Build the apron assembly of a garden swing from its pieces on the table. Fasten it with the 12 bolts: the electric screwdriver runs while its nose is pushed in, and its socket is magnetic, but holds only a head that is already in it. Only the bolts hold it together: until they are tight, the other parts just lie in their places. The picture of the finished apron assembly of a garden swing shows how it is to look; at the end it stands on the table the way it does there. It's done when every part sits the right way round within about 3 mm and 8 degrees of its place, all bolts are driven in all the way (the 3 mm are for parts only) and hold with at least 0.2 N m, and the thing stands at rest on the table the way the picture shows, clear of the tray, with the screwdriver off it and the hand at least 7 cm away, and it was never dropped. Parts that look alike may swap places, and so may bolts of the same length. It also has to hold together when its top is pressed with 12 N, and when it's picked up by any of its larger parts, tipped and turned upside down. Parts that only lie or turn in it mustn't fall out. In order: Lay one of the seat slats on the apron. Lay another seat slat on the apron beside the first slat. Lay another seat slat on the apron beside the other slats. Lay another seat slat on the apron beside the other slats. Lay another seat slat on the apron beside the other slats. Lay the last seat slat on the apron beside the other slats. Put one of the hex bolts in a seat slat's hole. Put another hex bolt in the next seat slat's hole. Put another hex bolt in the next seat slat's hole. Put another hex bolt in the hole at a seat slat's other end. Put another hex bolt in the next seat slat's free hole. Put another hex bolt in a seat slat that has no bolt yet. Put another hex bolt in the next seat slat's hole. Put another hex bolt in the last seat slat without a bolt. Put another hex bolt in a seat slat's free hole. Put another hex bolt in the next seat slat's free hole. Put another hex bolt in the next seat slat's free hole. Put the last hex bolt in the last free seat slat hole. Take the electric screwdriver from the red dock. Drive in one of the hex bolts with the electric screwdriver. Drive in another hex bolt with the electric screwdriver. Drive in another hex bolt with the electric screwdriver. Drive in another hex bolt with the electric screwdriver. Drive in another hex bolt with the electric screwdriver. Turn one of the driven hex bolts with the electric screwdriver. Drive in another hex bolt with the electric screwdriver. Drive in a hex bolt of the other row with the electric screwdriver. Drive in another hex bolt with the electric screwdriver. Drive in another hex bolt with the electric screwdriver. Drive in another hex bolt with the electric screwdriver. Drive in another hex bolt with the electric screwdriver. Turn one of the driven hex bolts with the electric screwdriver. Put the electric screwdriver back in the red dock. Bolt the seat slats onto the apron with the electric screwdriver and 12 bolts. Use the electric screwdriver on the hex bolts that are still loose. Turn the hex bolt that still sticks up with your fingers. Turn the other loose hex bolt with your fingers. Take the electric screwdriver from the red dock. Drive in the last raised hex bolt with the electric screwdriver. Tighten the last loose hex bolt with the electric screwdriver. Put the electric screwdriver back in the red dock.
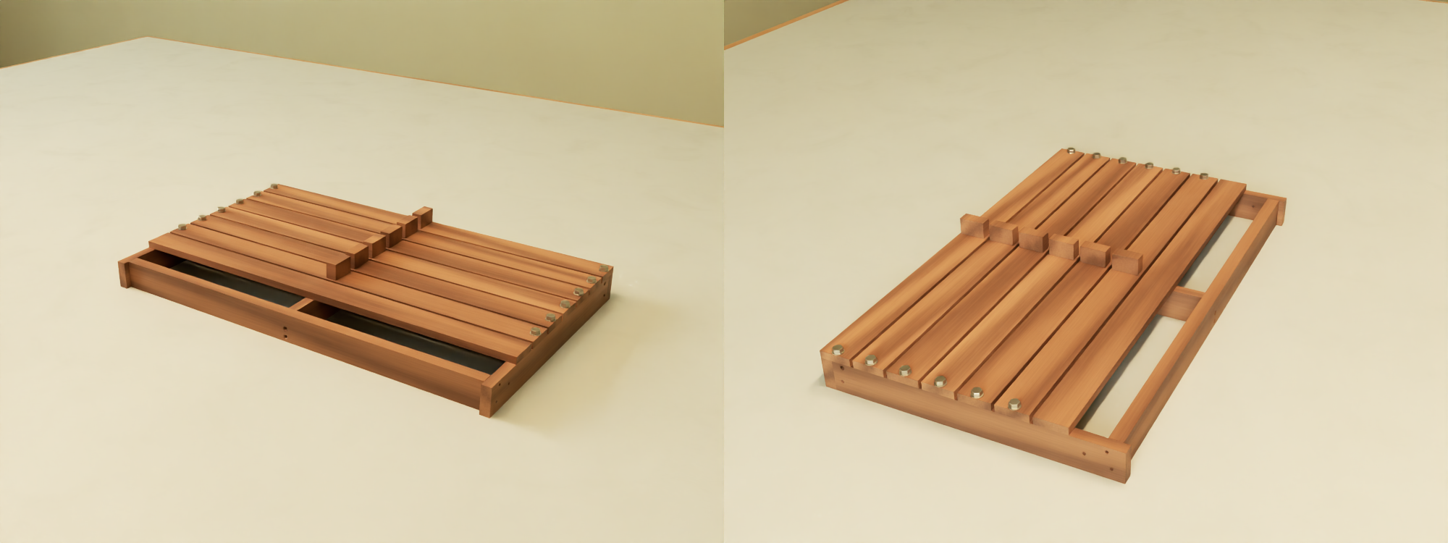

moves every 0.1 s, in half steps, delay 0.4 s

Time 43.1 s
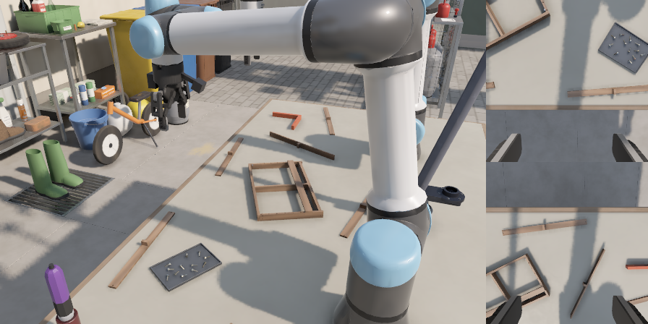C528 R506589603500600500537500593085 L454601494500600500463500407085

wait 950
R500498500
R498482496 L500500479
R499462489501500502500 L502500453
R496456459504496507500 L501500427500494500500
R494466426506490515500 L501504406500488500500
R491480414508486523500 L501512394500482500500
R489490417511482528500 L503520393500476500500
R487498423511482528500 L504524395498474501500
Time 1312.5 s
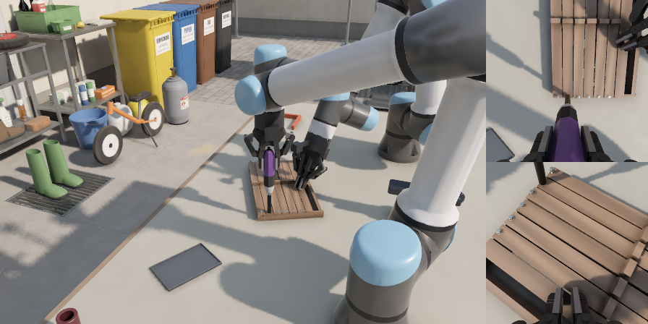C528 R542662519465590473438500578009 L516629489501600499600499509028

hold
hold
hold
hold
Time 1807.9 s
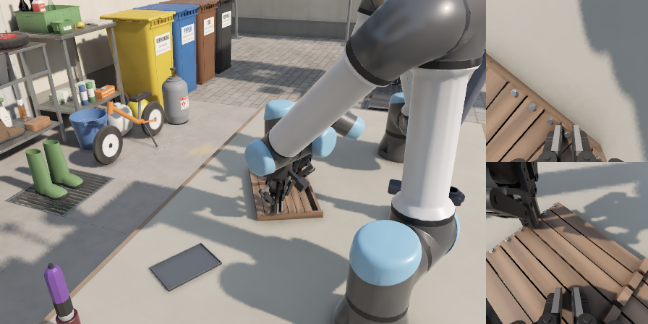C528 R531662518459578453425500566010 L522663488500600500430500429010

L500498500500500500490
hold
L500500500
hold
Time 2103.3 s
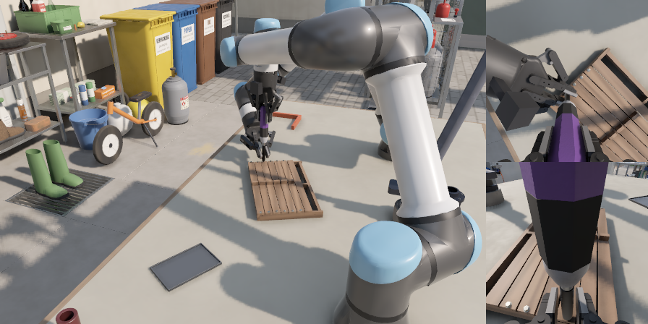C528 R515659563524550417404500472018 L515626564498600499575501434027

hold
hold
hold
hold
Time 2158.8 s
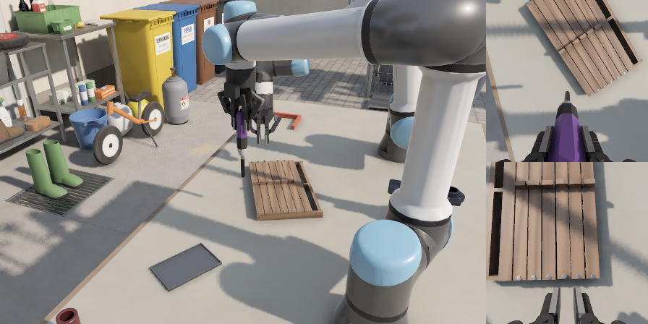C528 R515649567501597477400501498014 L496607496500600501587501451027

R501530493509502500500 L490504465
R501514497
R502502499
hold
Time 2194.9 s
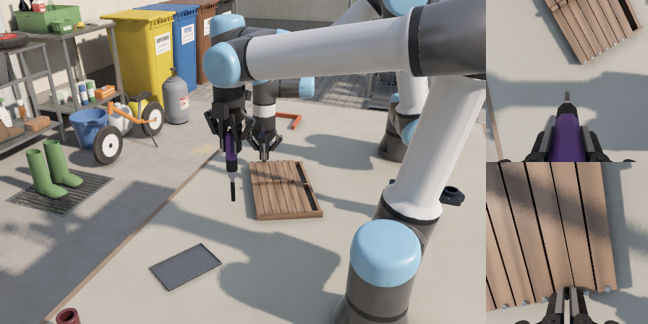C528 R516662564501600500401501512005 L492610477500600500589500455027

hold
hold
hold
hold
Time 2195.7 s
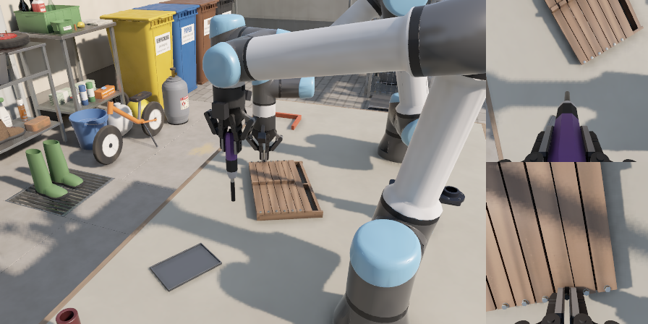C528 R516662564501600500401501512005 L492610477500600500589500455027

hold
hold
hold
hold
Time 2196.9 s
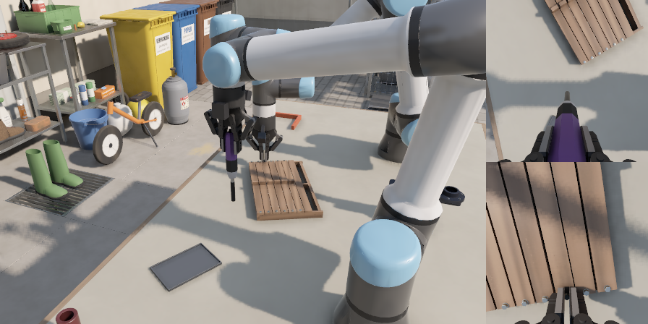C528 R516662564501600500401501512005 L492610477500600500589500455027

hold
hold
hold
hold
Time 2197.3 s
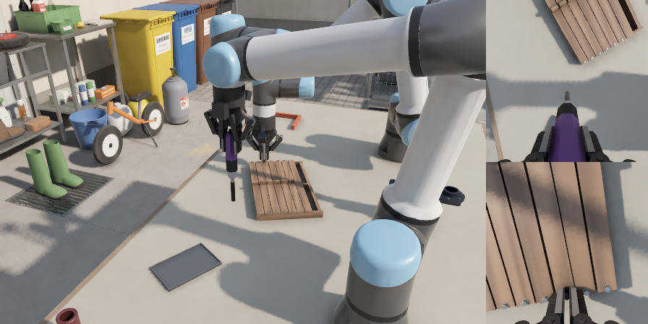C528 R516662564501600500401501512005 L492610477500600500589500455027

hold
hold
hold
hold
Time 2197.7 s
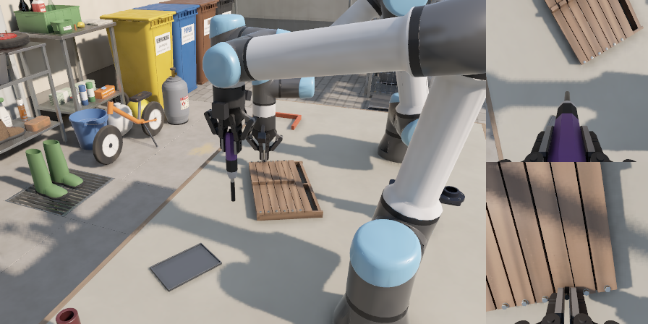C528 R516662564501600500401501512005 L492610477500600500589500455027

hold
R500506500
R500512500
R500516500
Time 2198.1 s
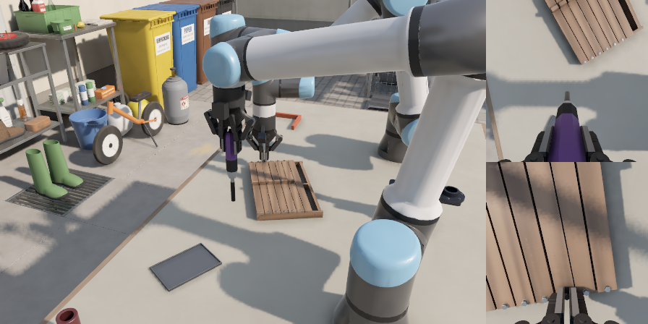C528 R516662564501600500401501512005 L492610477500600500589500455027

R500518500
R500518500
hold
hold
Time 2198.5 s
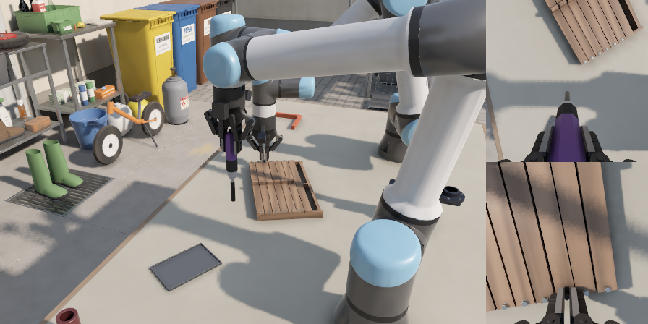C528 R516662564501600500401501512005 L492610477500600500589500455027

R500518500
R500520500
hold
R501520502
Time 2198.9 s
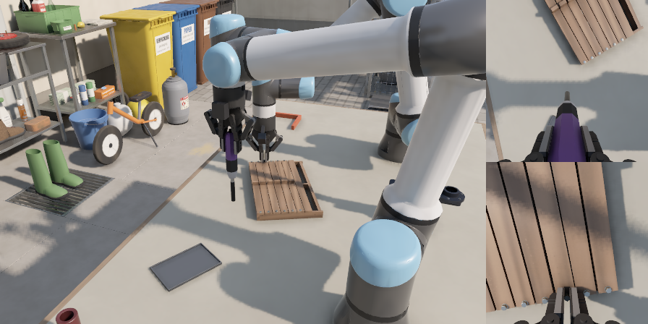C528 R516662563501600500401501512006 L492610477500600500589500455027

hold
R502518504
hold
R502520504
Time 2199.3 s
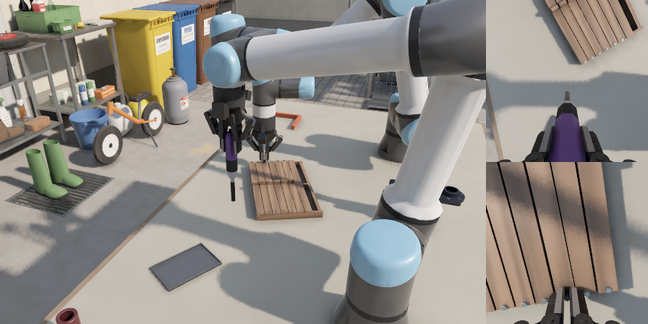C528 R516662564501600500401501512006 L492610477500600500589500455027

R502520504502500499500
hold
hold
hold
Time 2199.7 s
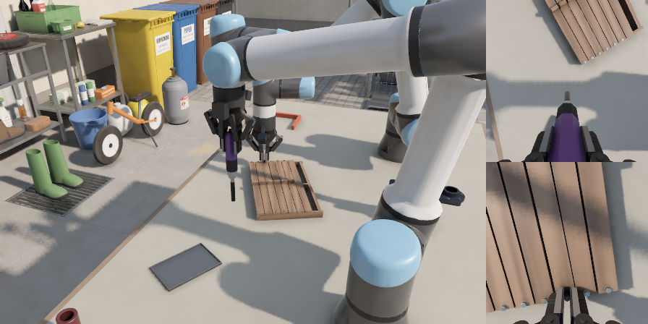C528 R516663564501600499401501512006 L492610477500600500589500455027

hold
hold
hold
R502518504
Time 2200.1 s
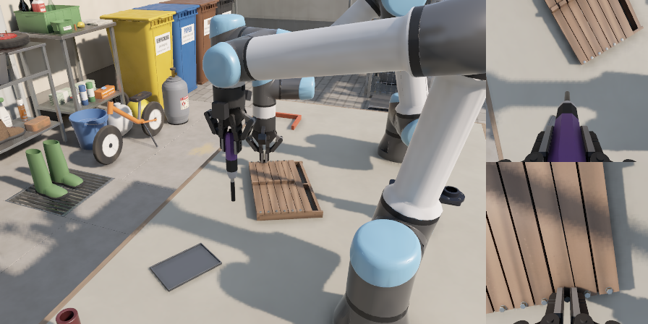C528 R516663564501600500401501512006 L492610477500600500589500455027

hold
hold
hold
hold
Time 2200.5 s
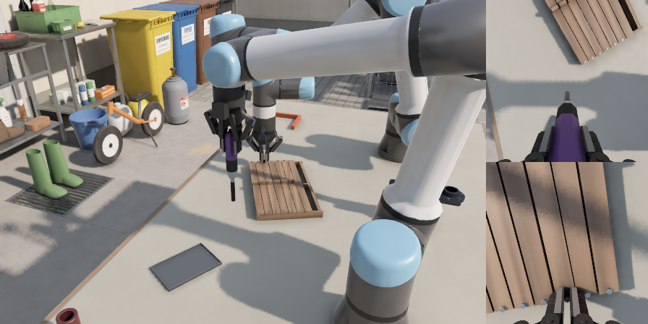C528 R516663564501600500401501512006 L492610477500600500589500455027

hold
hold
hold
hold
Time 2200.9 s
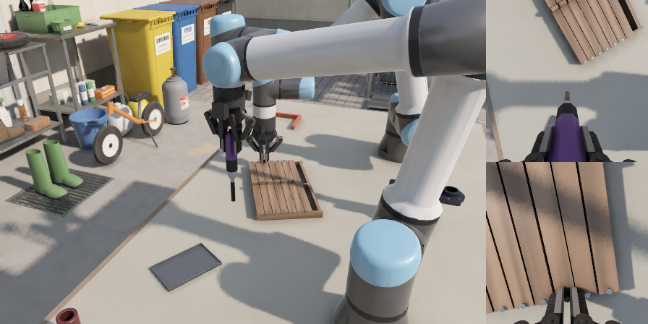C528 R516663564501600500401501512006 L492610477500600500589500455027

hold
hold
hold
hold
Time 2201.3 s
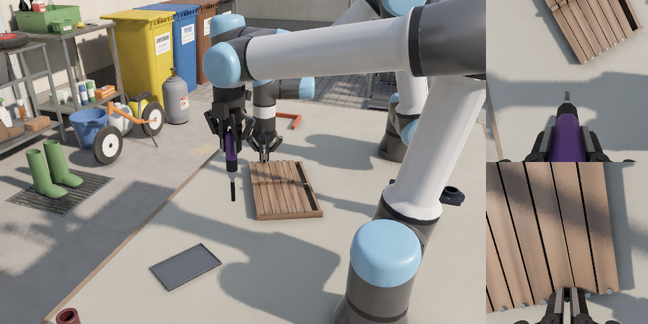C528 R516663564501600500401501512006 L492610477500600500589500455027

hold
hold
hold
hold
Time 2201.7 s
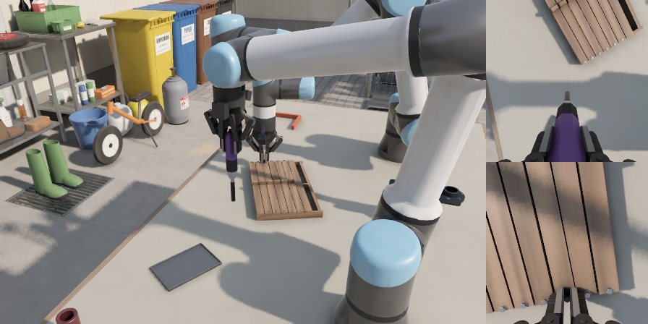C528 R516663564501600500401501512006 L492610477500600500589500455027

hold
hold
hold
hold
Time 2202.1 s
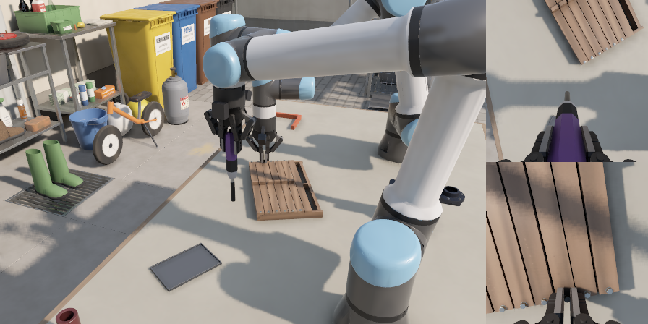C528 R516663564501600500401501512006 L492610477500600500589500455027

R502520504
hold
hold
hold
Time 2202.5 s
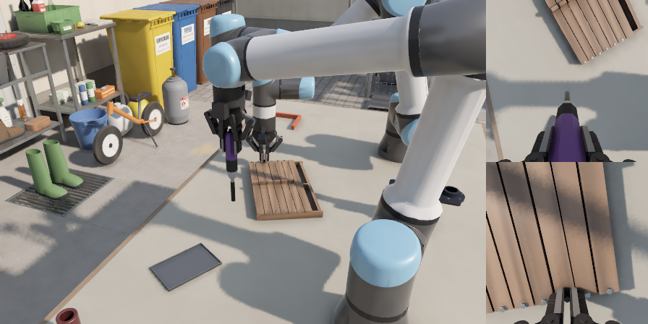C528 R516663564501600500401501512006 L492610477500600500589500455027

hold
hold
hold
hold
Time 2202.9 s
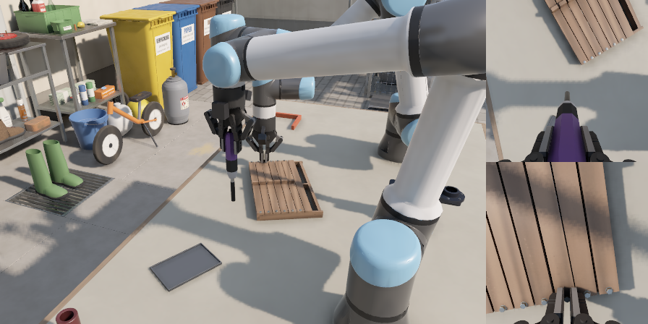C528 R516663564501600500401501512006 L492610477500600500589500455027

hold
hold
hold
hold
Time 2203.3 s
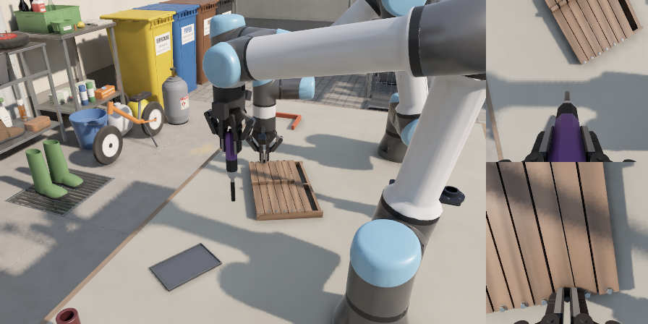C528 R516663564501600500401501512006 L492610477500600500589500455027

hold
hold
hold
hold
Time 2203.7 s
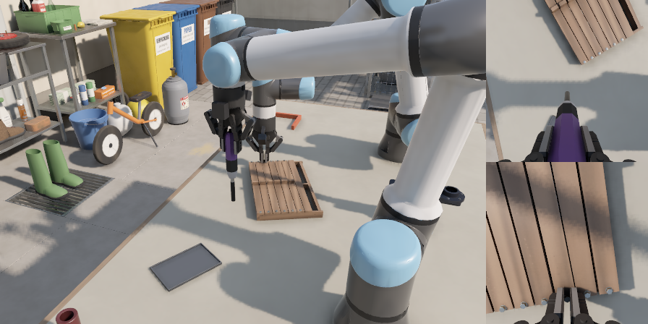C528 R516663564501600500401501512006 L492610477500600500589500455027

hold
hold
hold
hold
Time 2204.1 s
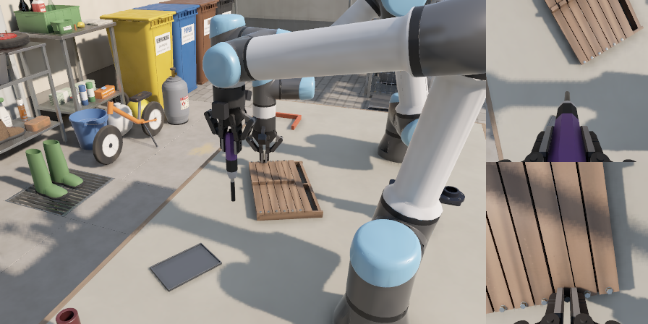C528 R516663564501600500401501512006 L492610477500600500589500455027

hold
hold
hold
hold
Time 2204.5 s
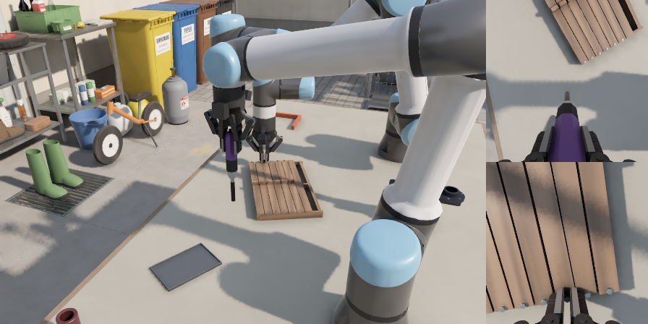C528 R516663564501600500401501512006 L492610477500600500589500455027

hold
hold
hold
hold
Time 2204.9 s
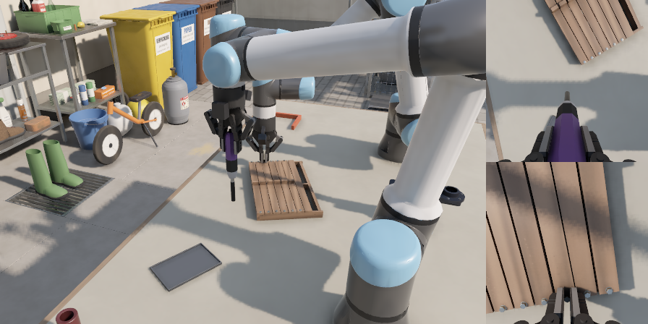C528 R516663564501600500401501512006 L492610477500600500589500455027

hold
hold
hold
hold
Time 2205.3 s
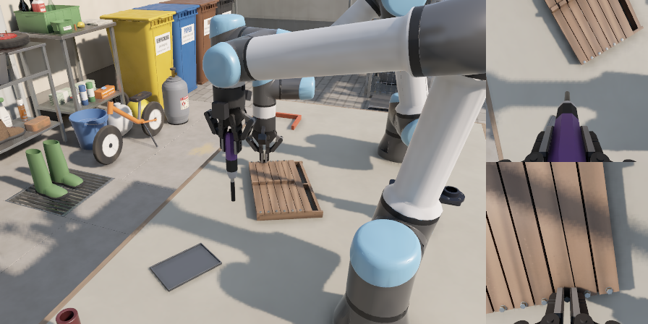C528 R516663564501600500401501512006 L492610477500600500589500455027

hold
hold
hold
hold
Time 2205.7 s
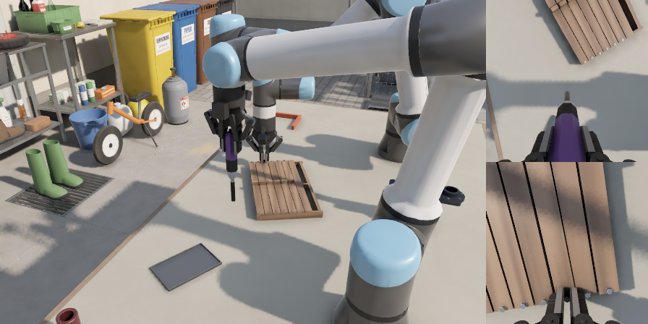C528 R516663564501600500401501512006 L492610477500600500589500455027

hold
hold
hold
hold
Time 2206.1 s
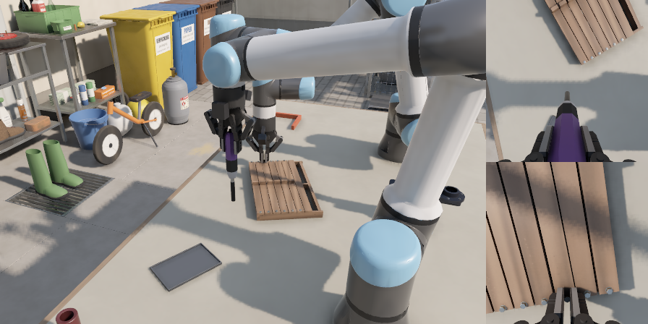C528 R516663564501600500401501512006 L492610477500600500589500455027

hold
hold
hold
hold
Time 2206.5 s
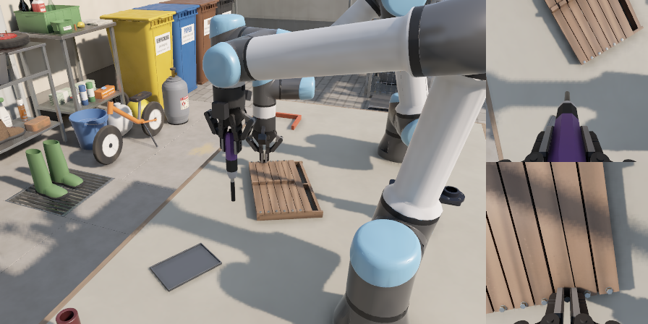C528 R516663564501600500401501512006 L492610477500600500589500455027

hold
hold
hold
hold
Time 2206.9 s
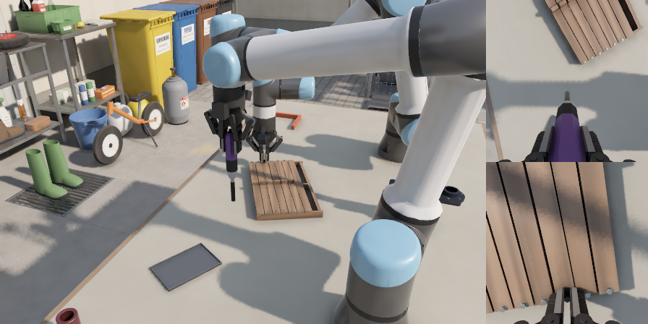C528 R516663564501600500401501512006 L492610477500600500589500455027

hold
hold
hold
hold
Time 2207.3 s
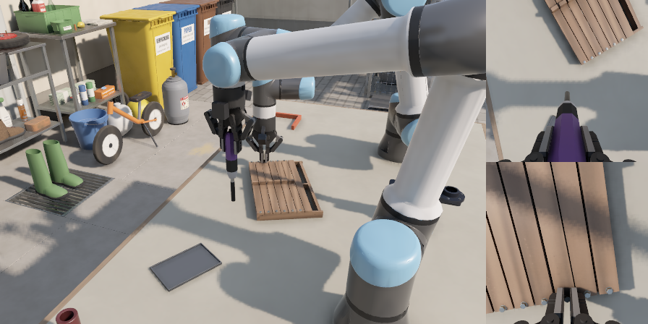C528 R516663564501600500401501512006 L492610477500600500589500455027

hold
hold
hold
hold
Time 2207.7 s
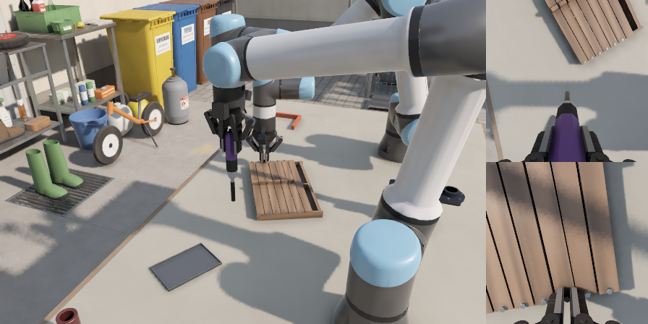C528 R516663564501600500401501512006 L492610477500600500589500455027

hold
hold
hold
L499482498
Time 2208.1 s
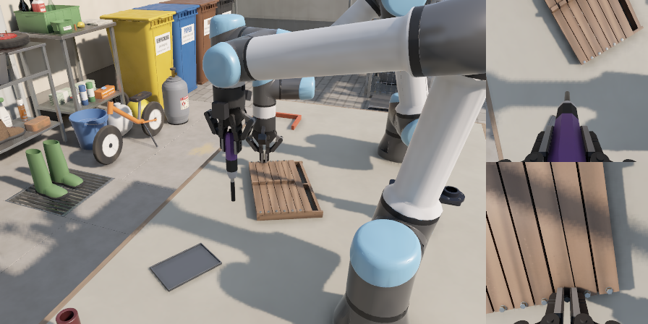C528 R516663564501600500401501512006 L492610477500600500589500455027

L496458493
L479446470500504500500
L456448440500510500500
L443458422500518500500
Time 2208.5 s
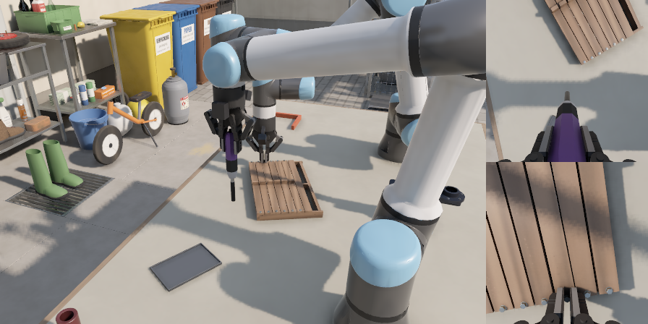C528 R516663564501600500401501512006 L492609477500600500589500455027

L440466416499522498500
L438474420497524499500
L433480420498524501500
L435486419498524501500
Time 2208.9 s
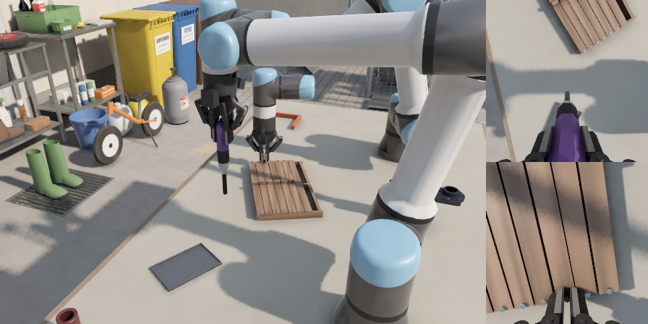C528 R516663564501600500401501512006 L484598466500600501586501448027

L438488416498524501500
L435488415498524501500
L432484417498524501500
L426488415497524499500
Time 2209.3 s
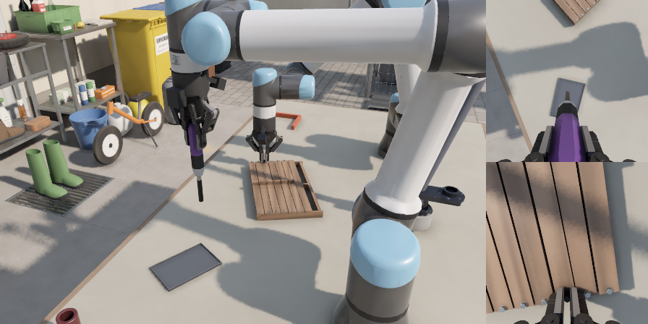C528 R516663564501600500401501512006 L470594449500600501575501434027

L426490415498524501500
L428490414498524501500
L430486418498524501500
L431488419500524500500
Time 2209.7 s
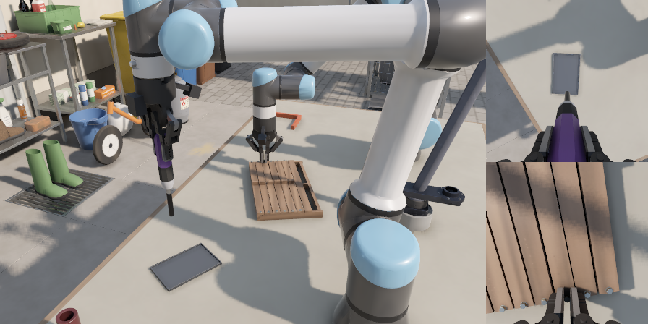C528 R516663564501600500401501512006 L455591430500600501562500421027

L433494420500524500500
L432502417498524501500
L432508417498524501500
L432514414500524500500
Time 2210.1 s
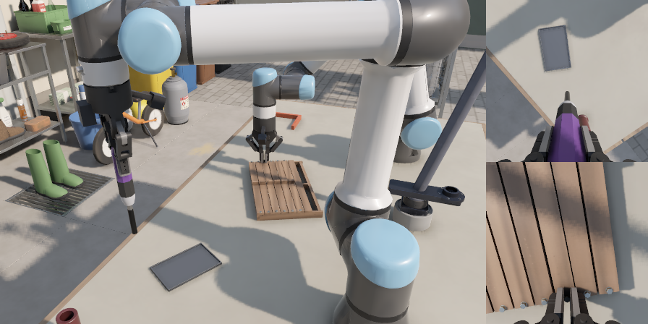C528 R516663564501600500401501512006 L440588412500600501546501411027

L434522417500522500500
L447542436498516501500
L467564461498510501500
L487566484
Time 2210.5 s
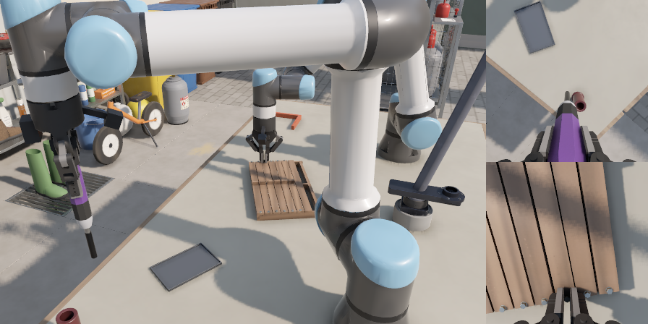C528 R516663564501600500401501512006 L425590394500600501529501404027

L497556495
L501530502
L501512502
hold
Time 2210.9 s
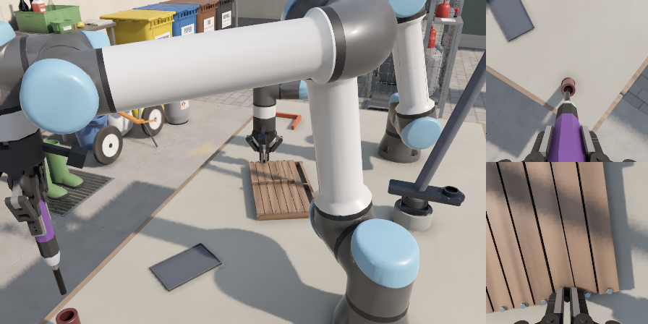C528 R516663564501600500401501512006 L417602384501600501521501402027

hold
hold
hold
hold
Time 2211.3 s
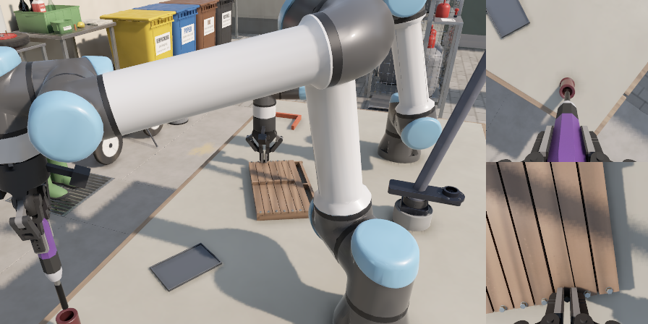C528 R516663564501600500401501512006 L417606384500600500521500402027

hold
hold
hold
hold
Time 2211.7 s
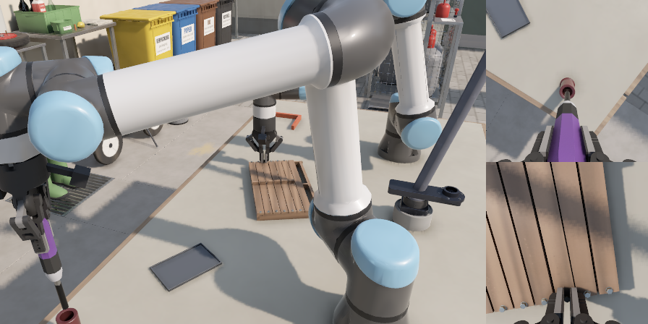C528 R516663564501600500401501512006 L417606384500600500521500402027

hold
hold
hold
hold
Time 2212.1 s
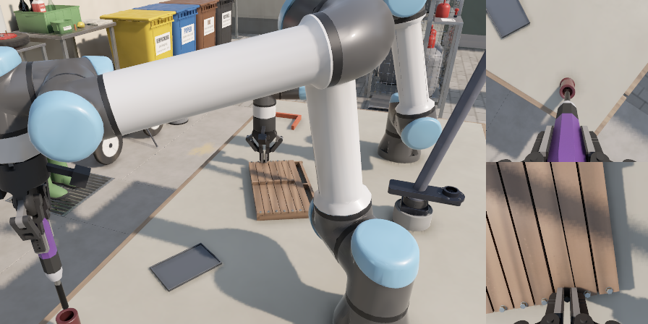C528 R516663564501600500401501512006 L417606384500600500521500402027

hold
hold
hold
hold
